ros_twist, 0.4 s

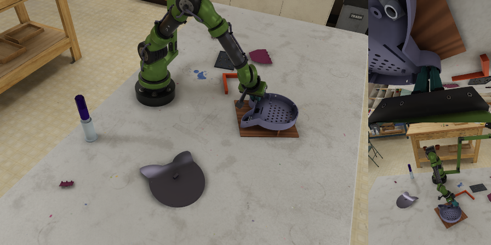R 402 126 46, 14 56 -81, -99 5 -13, 10. Camera 542 -841 811, -31 64 -70, 90 44 1

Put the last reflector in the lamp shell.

twist: {linear: {x: 0.004, y: -0.003, z: -0.002}, angular: {x: -0.01, y: 0.09, z: 0.02}}
gripper: {position: 0.008}
